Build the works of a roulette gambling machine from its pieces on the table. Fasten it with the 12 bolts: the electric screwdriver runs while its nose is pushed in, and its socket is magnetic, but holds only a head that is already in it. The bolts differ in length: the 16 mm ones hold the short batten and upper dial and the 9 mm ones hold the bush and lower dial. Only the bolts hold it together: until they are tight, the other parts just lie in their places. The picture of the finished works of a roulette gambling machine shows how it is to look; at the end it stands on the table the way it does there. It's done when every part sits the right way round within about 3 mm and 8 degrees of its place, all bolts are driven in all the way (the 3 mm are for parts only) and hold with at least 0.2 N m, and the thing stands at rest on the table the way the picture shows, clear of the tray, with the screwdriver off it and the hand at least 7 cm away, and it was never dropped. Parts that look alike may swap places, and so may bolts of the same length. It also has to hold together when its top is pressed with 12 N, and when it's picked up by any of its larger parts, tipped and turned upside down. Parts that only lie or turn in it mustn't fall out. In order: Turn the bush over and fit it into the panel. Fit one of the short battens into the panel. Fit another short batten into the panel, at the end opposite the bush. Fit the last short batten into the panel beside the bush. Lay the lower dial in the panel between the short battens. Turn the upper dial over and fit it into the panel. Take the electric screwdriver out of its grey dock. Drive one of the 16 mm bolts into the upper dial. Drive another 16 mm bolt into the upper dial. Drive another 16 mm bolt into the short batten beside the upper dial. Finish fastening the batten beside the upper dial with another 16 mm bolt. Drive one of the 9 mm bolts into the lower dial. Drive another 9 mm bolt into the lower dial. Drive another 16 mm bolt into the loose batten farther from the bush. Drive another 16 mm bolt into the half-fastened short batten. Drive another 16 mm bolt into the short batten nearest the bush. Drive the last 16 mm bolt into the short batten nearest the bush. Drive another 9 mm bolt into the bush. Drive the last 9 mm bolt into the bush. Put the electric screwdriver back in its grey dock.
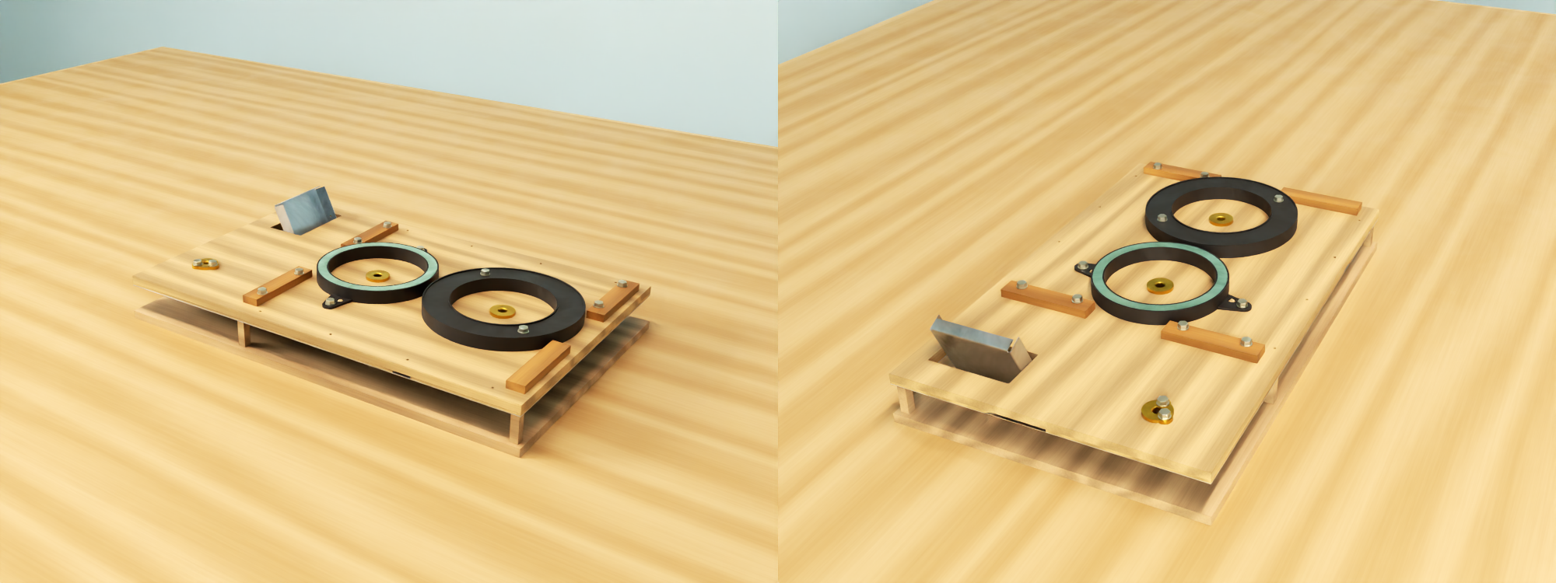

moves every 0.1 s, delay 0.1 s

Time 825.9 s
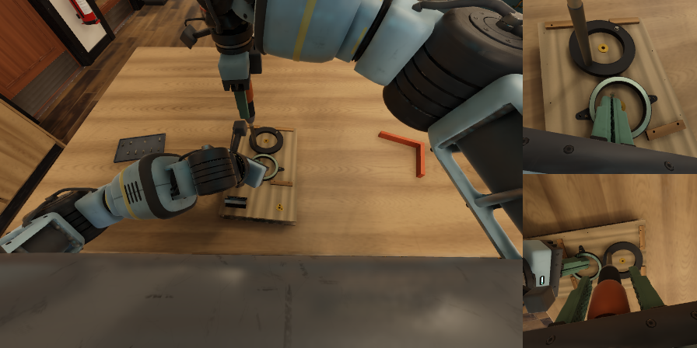C559 R493574340507600501522497598053e554531300 L500609323534575557586500449002e408591279

R501501502505551500500
R501501503505551500500
R501501503504550500500
R501501502504549500500
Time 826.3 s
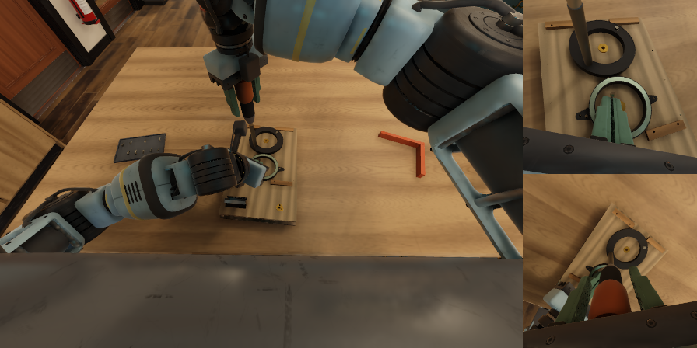C559 R493574340508600502584492554053e554531300 L500609323534575557586500449002e408591279

R501501502504548500500
R501500501504548500500
R500500501504546500500
R500501501504545500500
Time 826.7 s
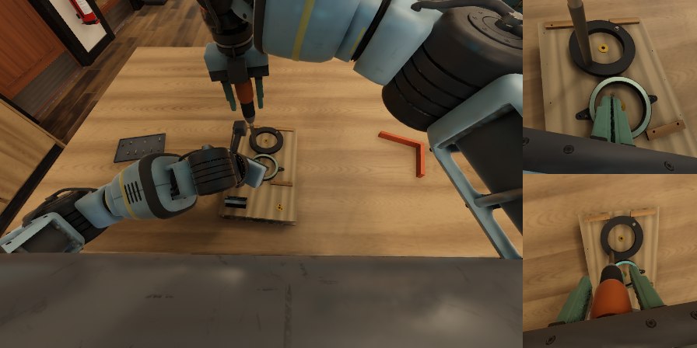C559 R494574340510600502598491485053e554531300 L500609323534575557586500449002e408591279

R501501501504544500500
R501501501504542500500
R500501501503539500500
R500502500503538500500
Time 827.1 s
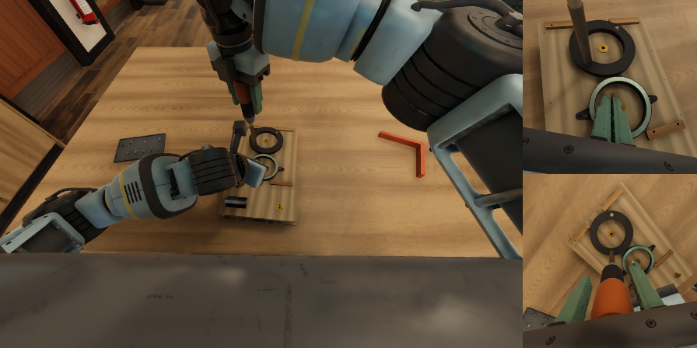C559 R494574340510599501569494428053e554531300 L500609323534575557586500449002e408591279

R501502500503536499500e500497500
R501501500502533500500e501490499 Le500503498
R500500501502531500500
R500499502503529500500
